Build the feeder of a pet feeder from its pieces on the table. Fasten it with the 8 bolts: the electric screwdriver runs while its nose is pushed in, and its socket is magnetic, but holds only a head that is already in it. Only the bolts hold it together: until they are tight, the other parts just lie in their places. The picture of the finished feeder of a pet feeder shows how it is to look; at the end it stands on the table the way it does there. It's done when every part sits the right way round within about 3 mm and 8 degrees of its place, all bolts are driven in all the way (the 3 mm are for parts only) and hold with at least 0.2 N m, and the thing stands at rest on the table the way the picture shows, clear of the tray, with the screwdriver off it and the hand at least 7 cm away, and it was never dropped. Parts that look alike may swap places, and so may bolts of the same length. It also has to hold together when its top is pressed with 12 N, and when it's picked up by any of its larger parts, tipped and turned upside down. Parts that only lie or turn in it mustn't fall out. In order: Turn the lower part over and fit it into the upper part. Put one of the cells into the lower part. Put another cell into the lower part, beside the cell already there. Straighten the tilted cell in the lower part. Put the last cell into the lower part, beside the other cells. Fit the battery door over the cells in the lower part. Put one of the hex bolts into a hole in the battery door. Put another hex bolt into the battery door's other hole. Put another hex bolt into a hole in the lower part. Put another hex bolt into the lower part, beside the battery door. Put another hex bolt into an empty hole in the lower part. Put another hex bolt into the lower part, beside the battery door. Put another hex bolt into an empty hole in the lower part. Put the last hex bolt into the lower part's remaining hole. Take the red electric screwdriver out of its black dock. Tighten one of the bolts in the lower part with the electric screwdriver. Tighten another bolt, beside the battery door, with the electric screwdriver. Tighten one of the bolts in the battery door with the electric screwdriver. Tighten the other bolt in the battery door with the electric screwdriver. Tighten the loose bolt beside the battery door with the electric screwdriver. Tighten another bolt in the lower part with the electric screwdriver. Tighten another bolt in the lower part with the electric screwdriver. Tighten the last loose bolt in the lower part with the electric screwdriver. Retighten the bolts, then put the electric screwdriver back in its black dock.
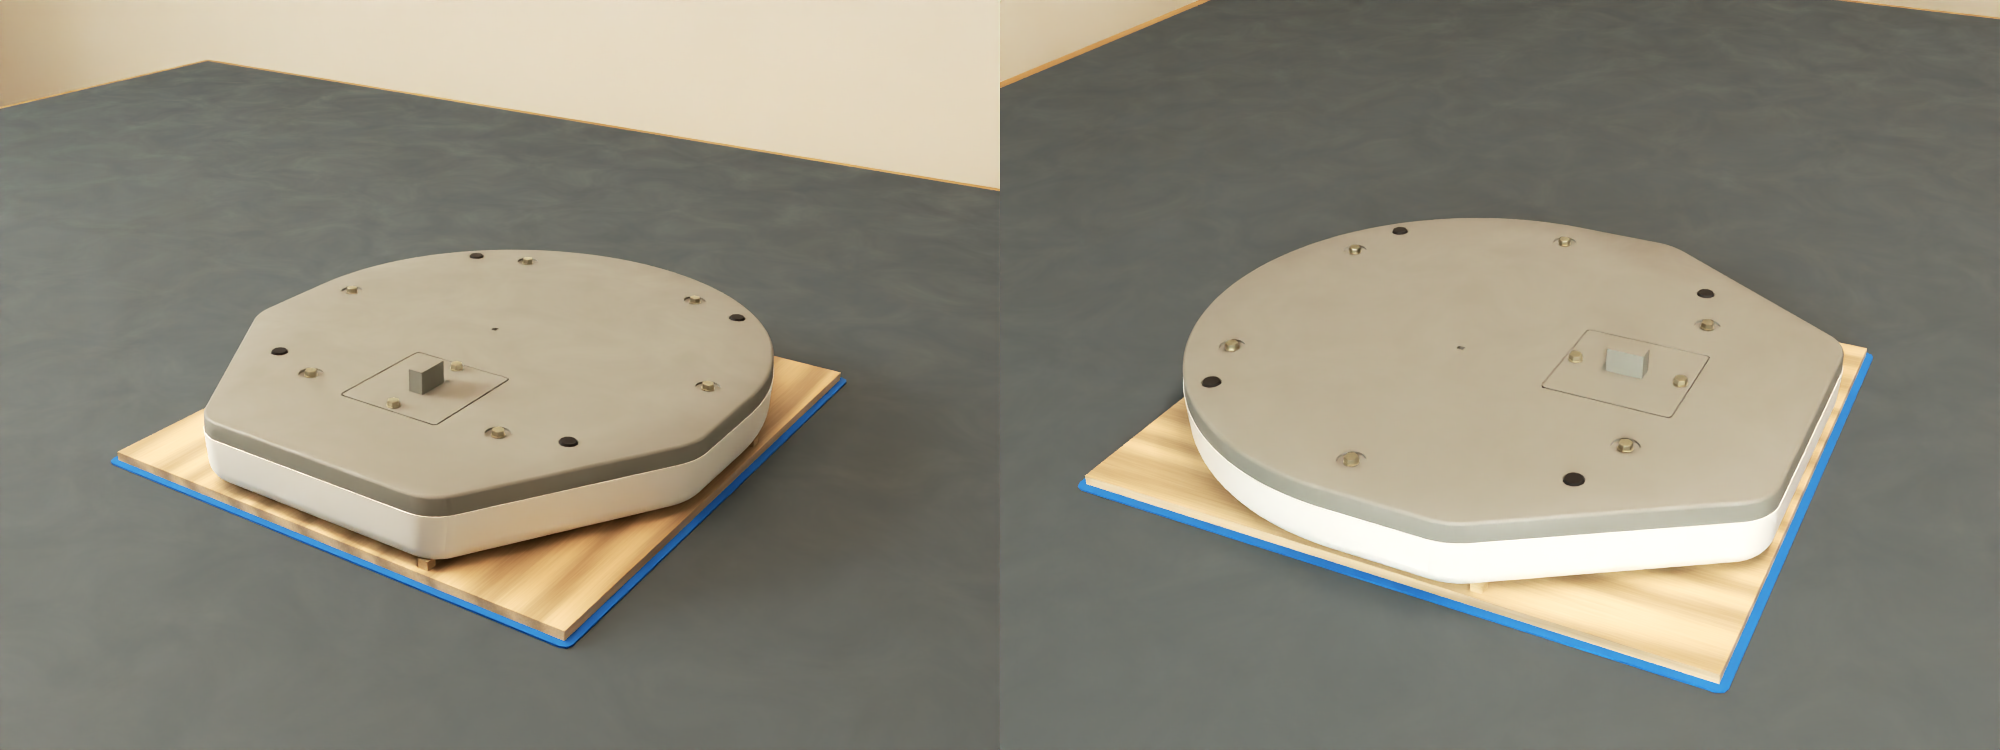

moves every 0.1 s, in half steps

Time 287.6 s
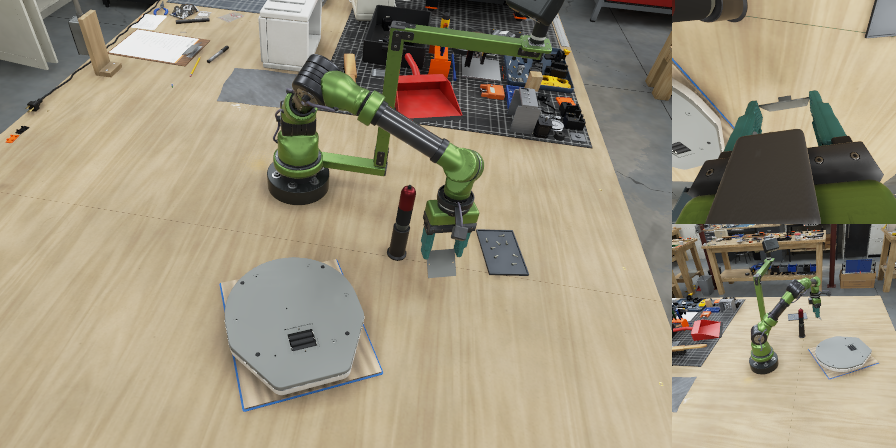C545 R563694424501600499600499506061e497616461

R411492451530550502500
R409494461533548499500
R407496465535548495500
R407496468534548491500
R406498471534546488500
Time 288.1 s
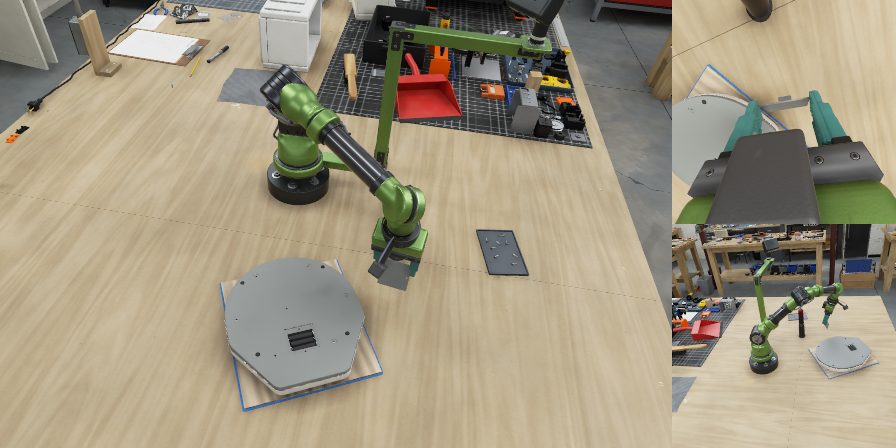C545 R537692415512595528592499461061e483619456

R408500477536546484500
R411502480535548479500
R409504481532548476500
R406508484531548472500
R406510486531548469500e402540510
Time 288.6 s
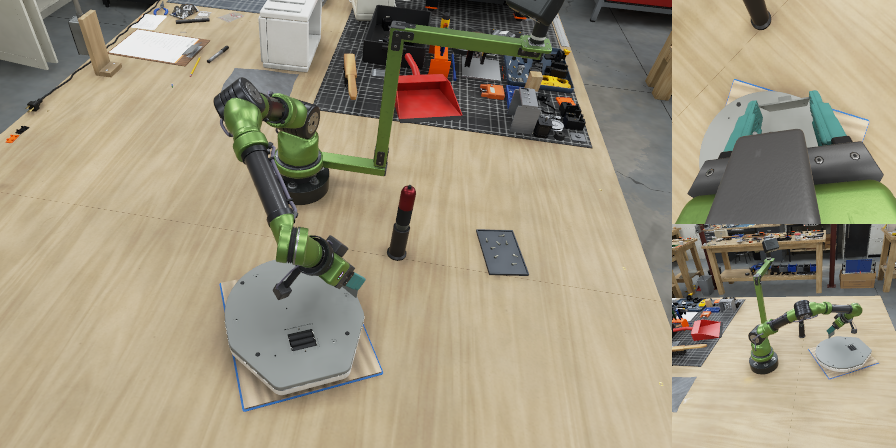C545 R512693410549577541565499424061e461626456

R407512488527548467500
R410514485523548465500
R422518484519542466500
R442522483511534473500
R461526488506524485500
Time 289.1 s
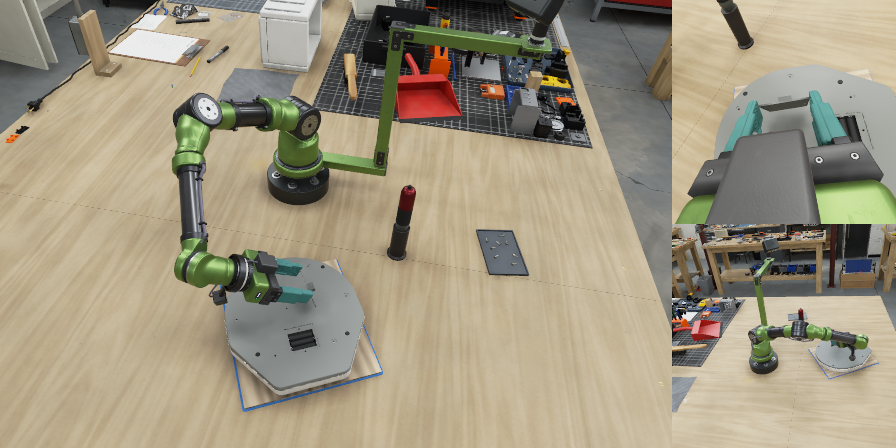C545 R492698406582551527532499405061e439638462

R475528492502512499500
R482526494496504511500
R481520492492500522500
R476520493491500530500
R476522493488500536500
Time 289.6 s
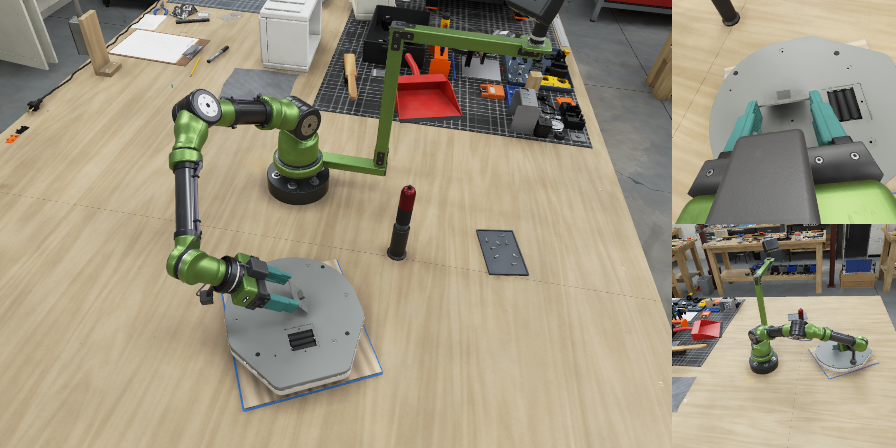C545 R486703404574564521528499404061e438636463

R479522494488498539500
R485520494489498540500
R486520496489500543500
R489518496487500541500
R490516498487500541500
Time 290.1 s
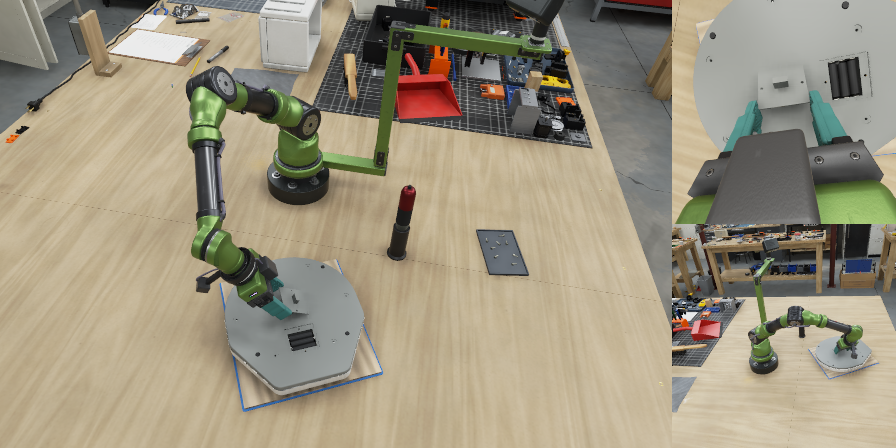C545 R482708403546588513528499404061e447625465

R490516498487500541500
R493516498487500541500
R493516498489500540500
R494514499489498537500
R496512501491498533500
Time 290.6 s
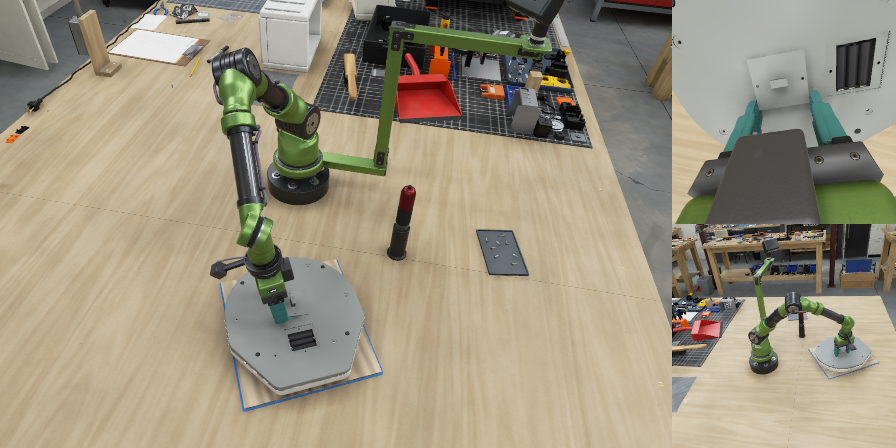C545 R480712402511599502529499404061e459615466

R497510500493500526500
R499506498496500517500
R502504499496500508514
R502502499498500504511
hold
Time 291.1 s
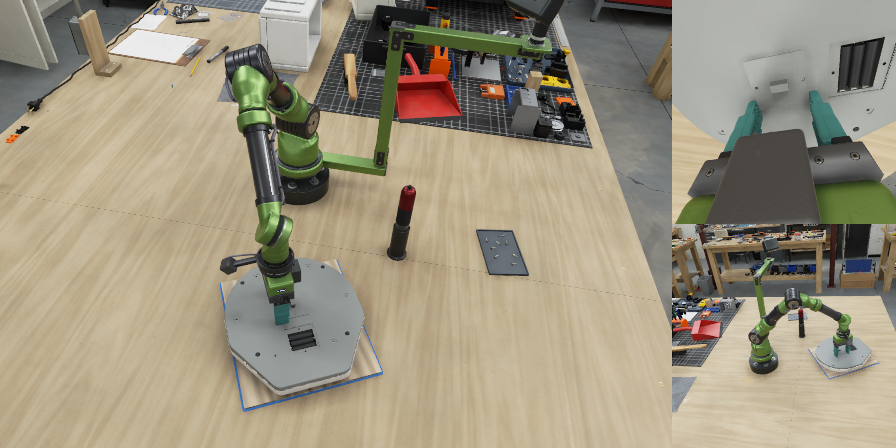C545 R480713402500600499529499404061e465613466

hold
hold
hold
R500498500
R500492500
R501486502500508500500
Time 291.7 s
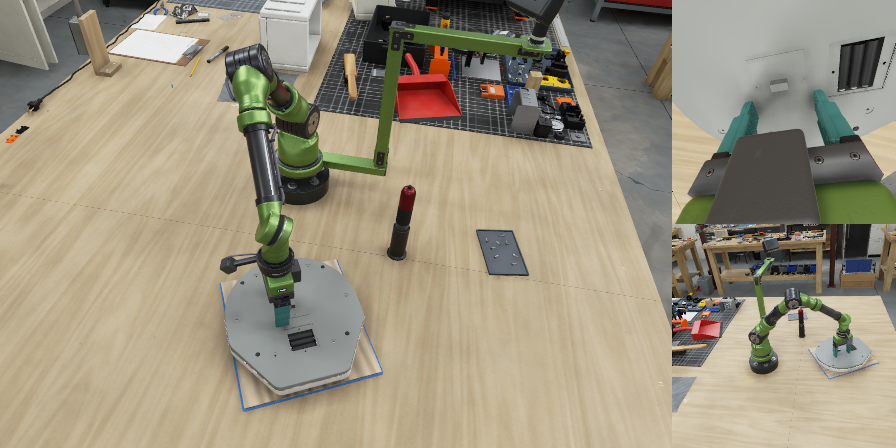C545 R480713402500600499529500404072e465613466

R501484502500522500500
R504486502502538499503
R508490501500550500500
R510494502500558500500
R508496504500560500500
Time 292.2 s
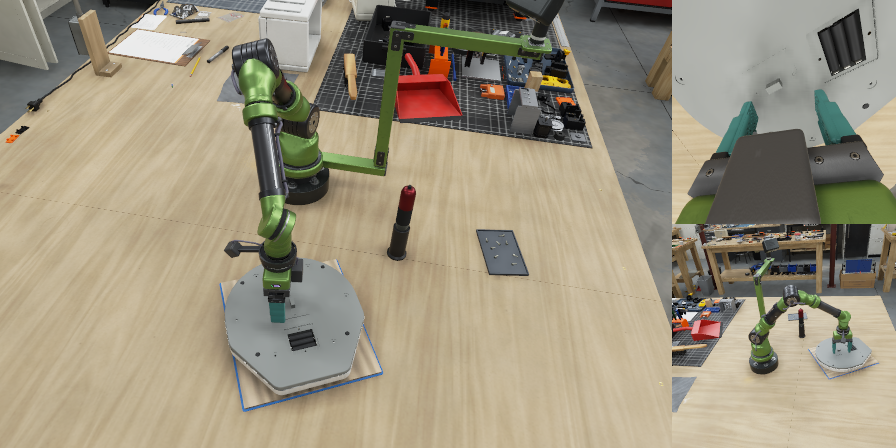C545 R481709403500600500492500400075e469611468

R510496502500560500494
R511494504499560498500
R511494504499560498500
R511496504500560500504
R511496504500560500500
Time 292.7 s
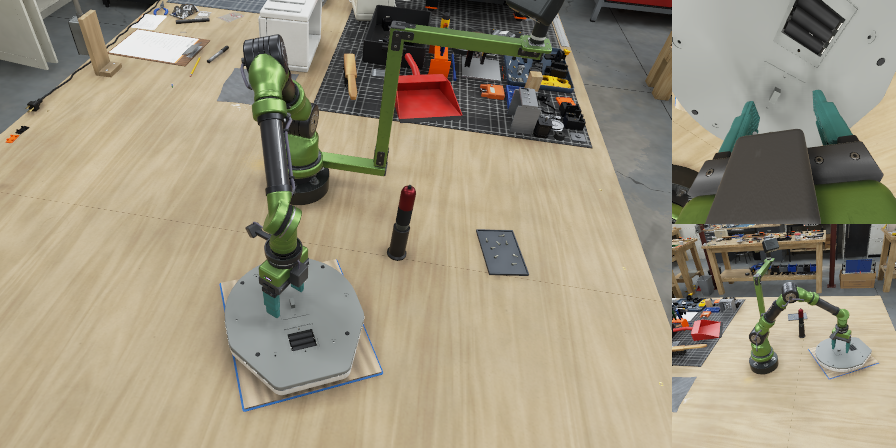C545 R484708404500600499439499421069e474609469

R510496502500560500500
R510496502502560499500
R508496504502558499500
R507496502500550500500
R506498501500534500503
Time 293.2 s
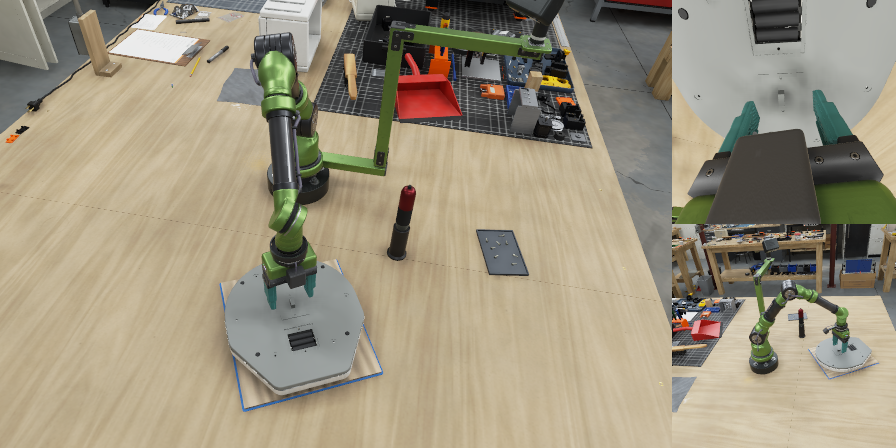C545 R486707404500600500407500463069e478608469

R504500502500520500500
R503500500500508500496
R500500500
hold
R500500500500500500507
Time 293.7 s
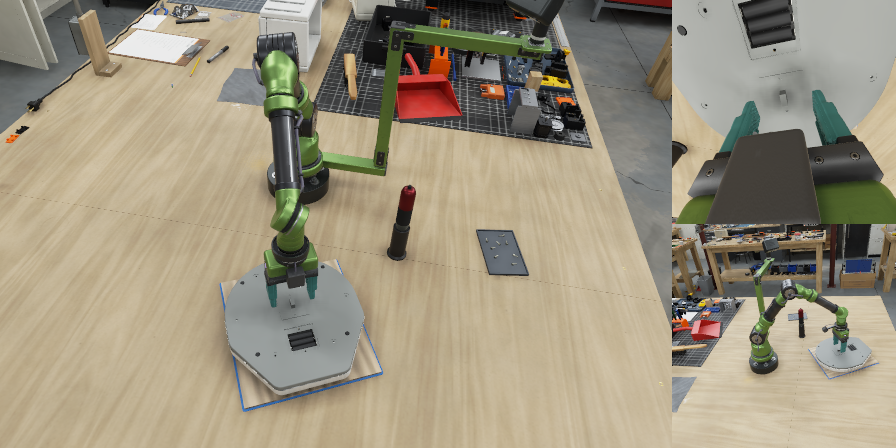C545 R487707404500600500404500471068e479607469

R500500500
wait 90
R500500500500500500493
hold
hold
hold
hold
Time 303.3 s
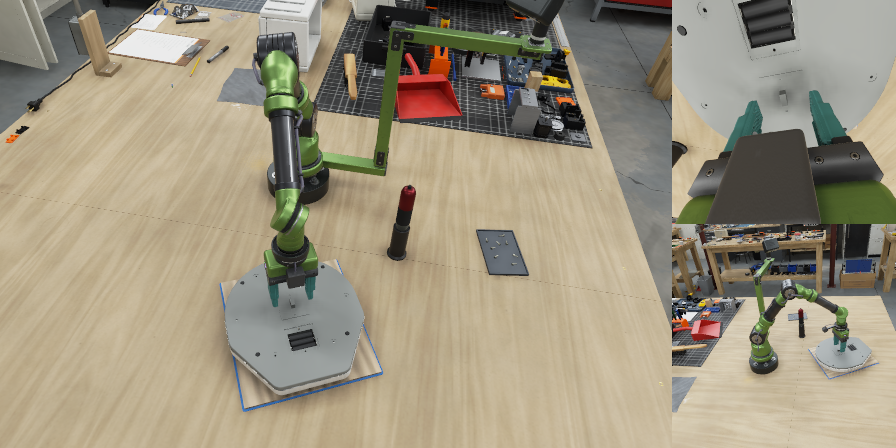C545 R487707404500600500404500471061e479607469

hold
R500502500500500500480
R500504500
R500508500500500500477
R500510500
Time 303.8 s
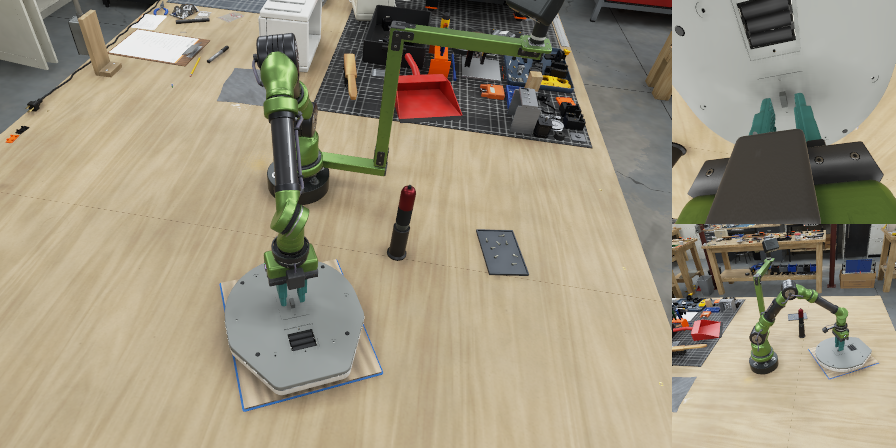C545 R487708404500600500404500471024e479608469

R500512500500500500493
R500516500
R499516498
R499512498
R499508498
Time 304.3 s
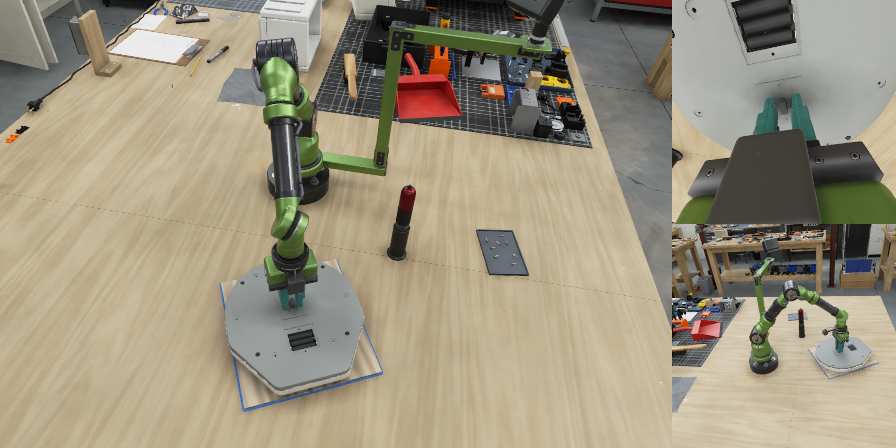C545 R487712404500600500404500471020e478609467

hold
hold
R500500500500500500480
hold
hold
hold
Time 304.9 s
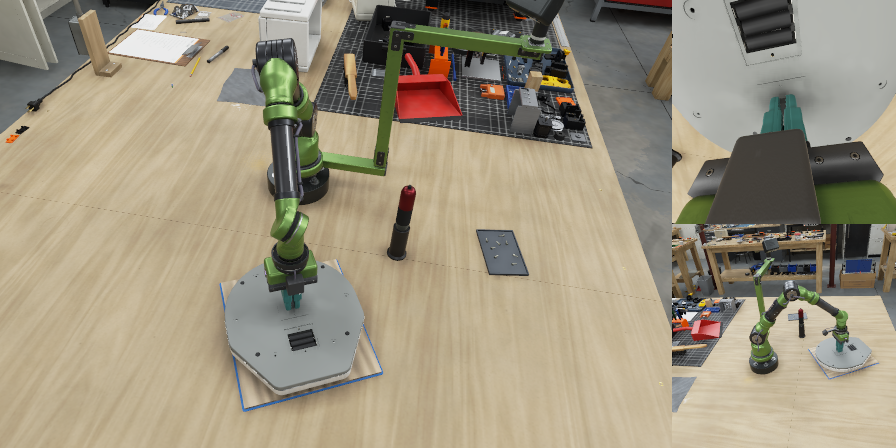C545 R487712404500600500404500471006e478609467

hold
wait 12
R502496499
R502490496
R506482485
R509476470
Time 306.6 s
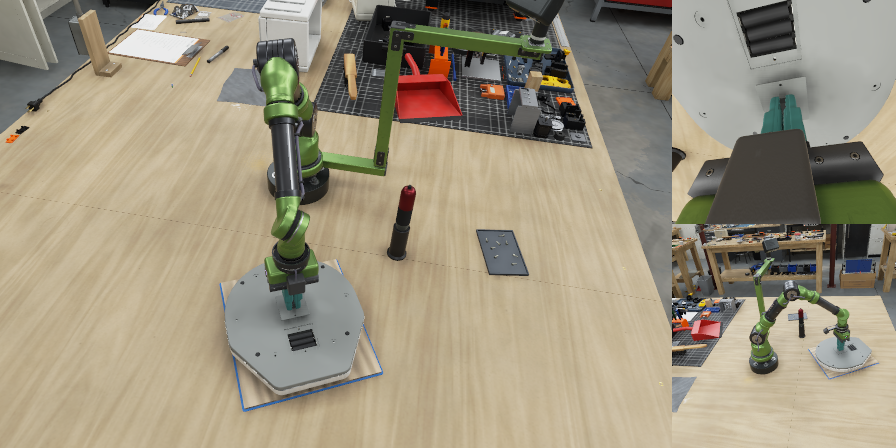C545 R488709402500600500404500471006e479609467

R515478449
R519482435
R521492434
R519502441
R514506460499500498500
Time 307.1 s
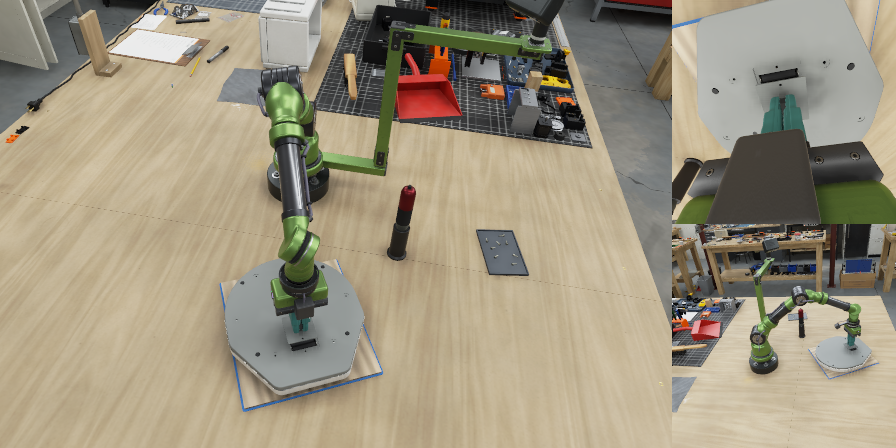C545 R492706387500600500404500471006e481618457

R508504478
hold
R502500499
hold
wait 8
R500504500502500499500
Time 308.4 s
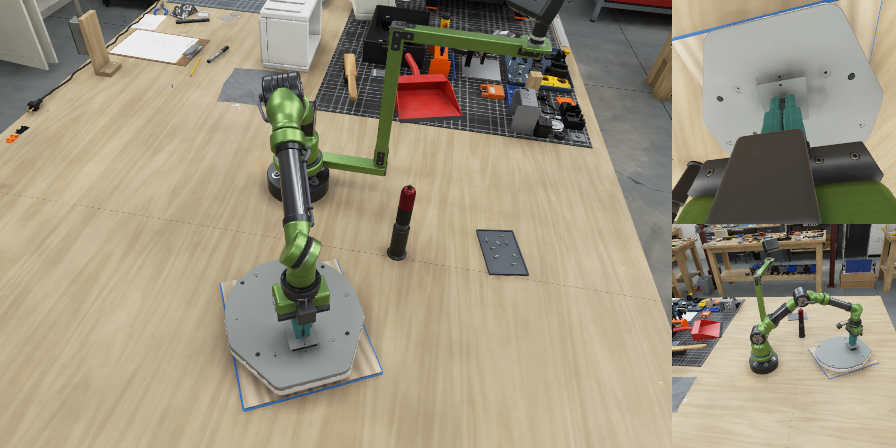C545 R493707384501600500404500471006e482620456

R502510499
R503516500504500499500
R503520500
R500518500502500499500
R500512500502500499500
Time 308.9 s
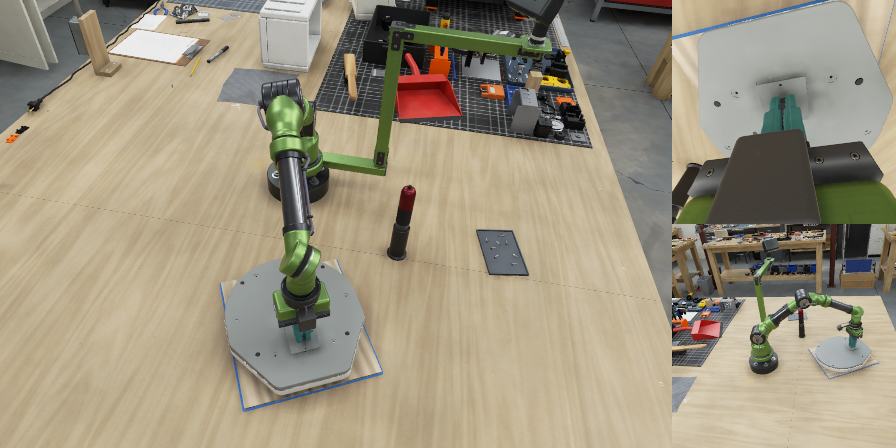C545 R493711384502600502404502472006e482622454

R500506500
hold
R500502500
hold
R500502497
R499502496
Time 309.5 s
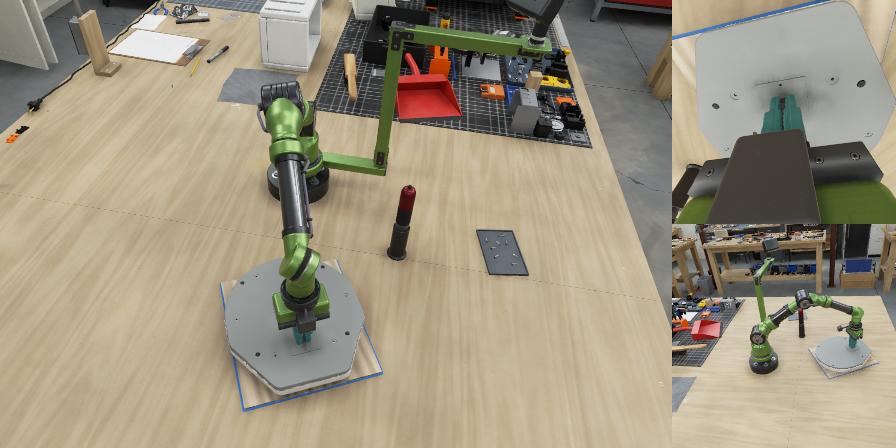C545 R493712384502600503404502472006e482623453

hold
R499504498497500500500
R499504498496500501500
R499504498496500501500
R500504500497500503500
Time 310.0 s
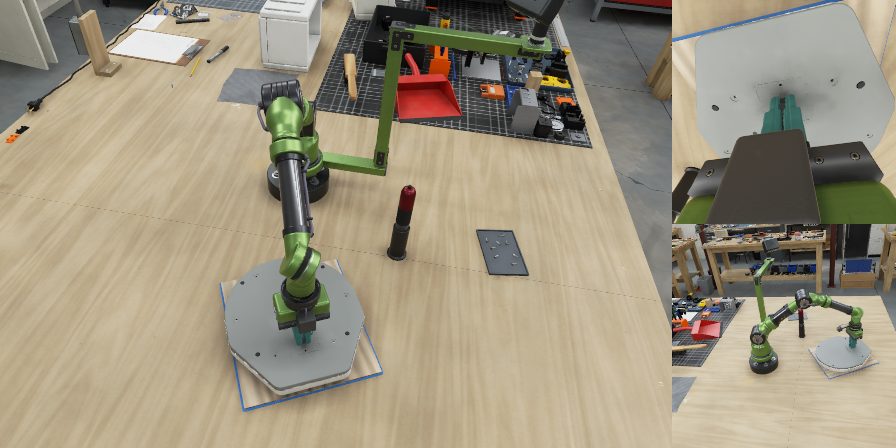C545 R493712384501600500404501472006e482623454

hold
hold
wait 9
R500504500500500500515
hold
hold
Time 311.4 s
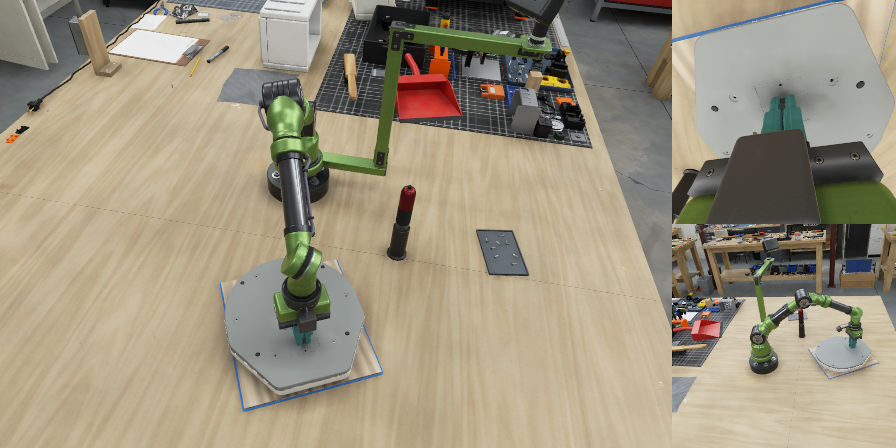C545 R493712384500600500404500472006e482622454

hold
hold
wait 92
R500498500
R501494502
R503484500
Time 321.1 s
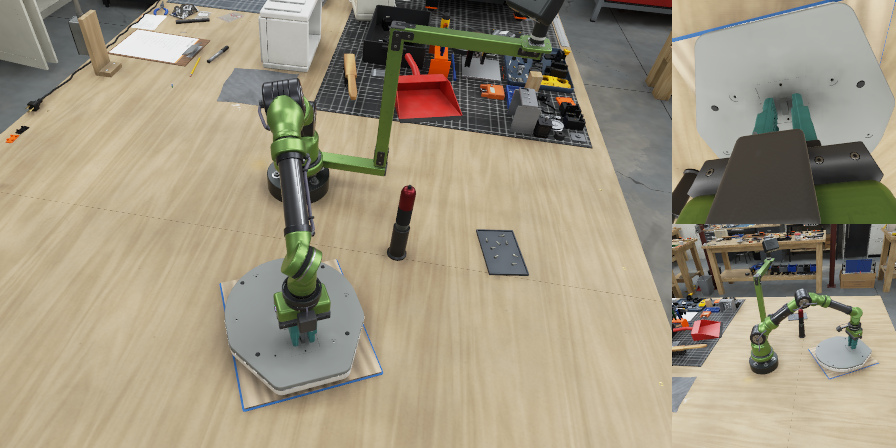C545 R493712384500600500404500472021e482622454

R504474499
R516466500501502502504
R537464504503506500500
R560466507506510501510
R583472512508512501500
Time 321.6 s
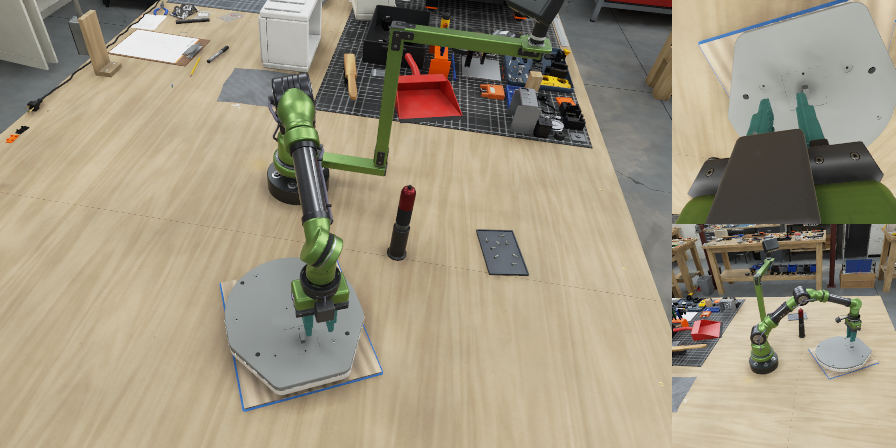C545 R503703385500600503403501477031e486620455

R599478517510514502507
R605482520510516502500
R604486523510518502506
R602488527511518501500
R601490531510516500506
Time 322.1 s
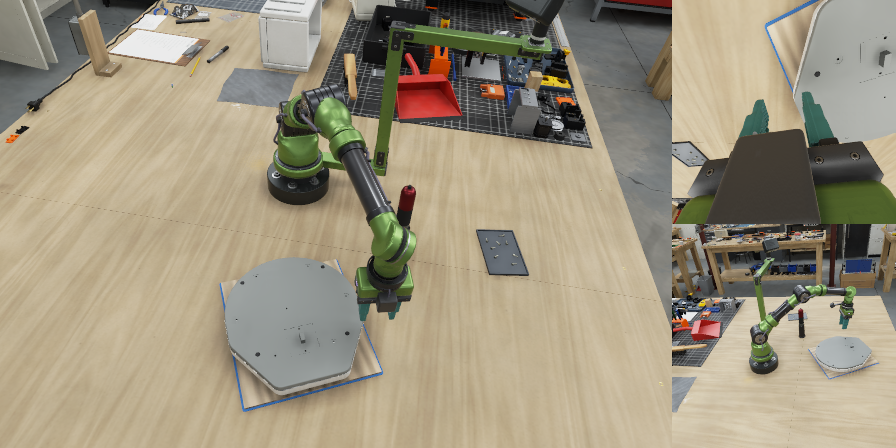C545 R531699391499599513400500492050e501625454

R601492538510516500500
R601494544510516500507
R602494548510516500500
R603496553510518500506
R601498557510518500500
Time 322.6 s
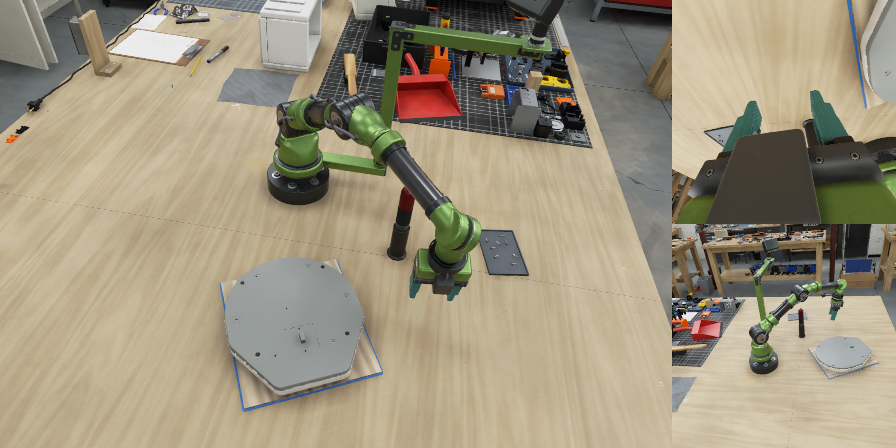C545 R557697402501598520400500506063e515630455

R595502562512516498506
R590506566510516497500
R587508568510516497507
R584510571510516497500
R581512573510516497506
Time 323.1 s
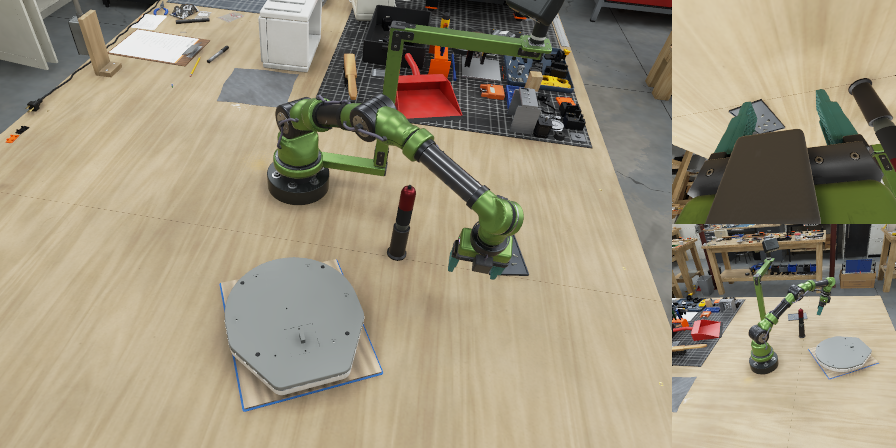C545 R584699421508595530403501523082e525633459

R579514577509516498500e524504517
R576516580509516498506
R570518582509516495500
R564520582509514495504
R558520574507514496500
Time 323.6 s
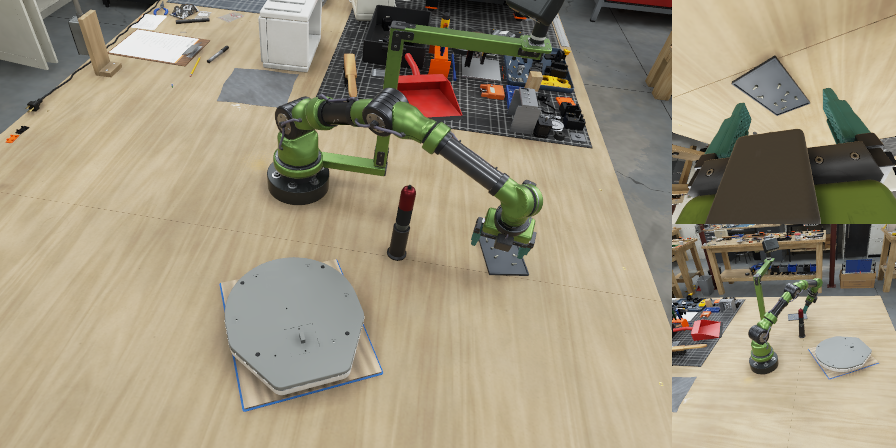C545 R603704443515592536407500537092e532633465

R545518558506510498500
R528510537503506497500
R512504518503504497500
R504500505502502499500
hold
R500500500
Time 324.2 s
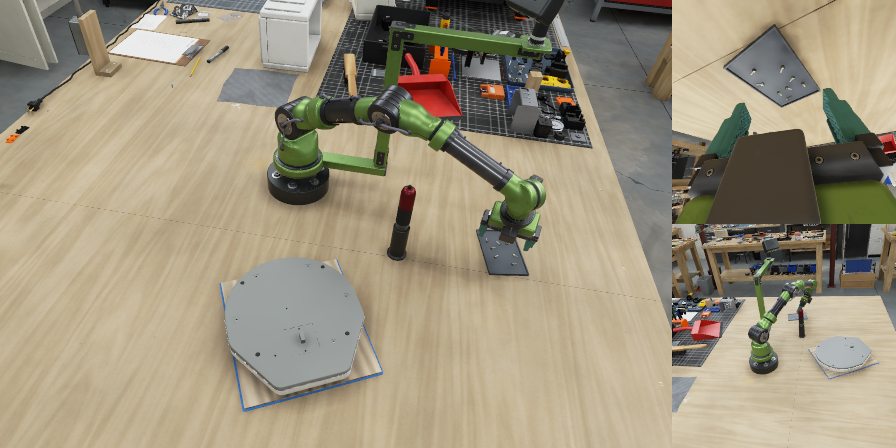C545 R609706450518591538409501541092e534633467

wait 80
R500500500500500500497
R500502500504502499500
R500502500509506495480
R501506502521514488500
R505510506532522482472
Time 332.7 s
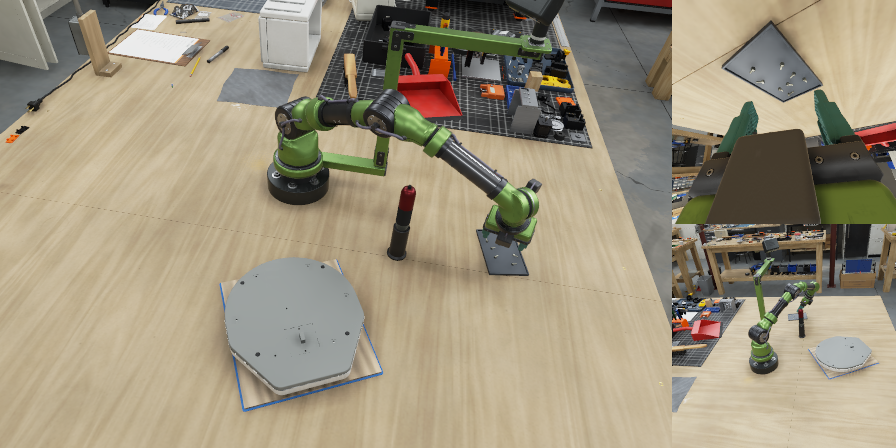C545 R609707450526585546412501548065e532634465

R505514506541530477500
R505514506544532472473
R503518503541532469500
R504520502536528468490
R504526499527520476500
